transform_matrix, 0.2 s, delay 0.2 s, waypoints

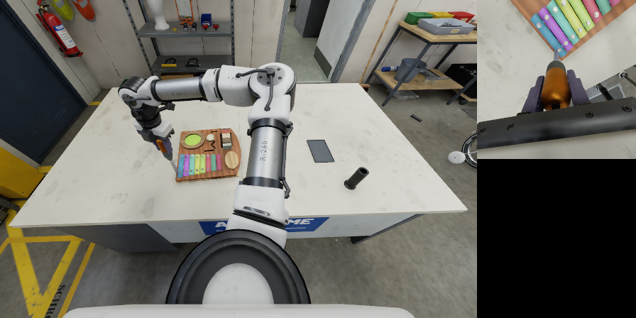R 677 272 197, 0 0 -100, -34 -94 0, 34. Base. Head 0 52. Camera 245 0 683, 62 0 -79, 0 -100 0
matrix: 0.940 -0.340 0.002 0.677 -0.340 -0.940 -0.004 0.272 0.004 0.003 -1.000 0.197; gripper: 0.034
base: 0.000 0.000 0.000
head: -0.001 0.907

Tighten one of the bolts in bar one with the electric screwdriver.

matrix: 0.940 -0.342 0.001 0.677 -0.342 -0.940 -0.005 0.271 0.003 0.004 -1.000 0.198; gripper: 0.000
base: 0.000 -0.001 0.000
head: -0.017 0.907
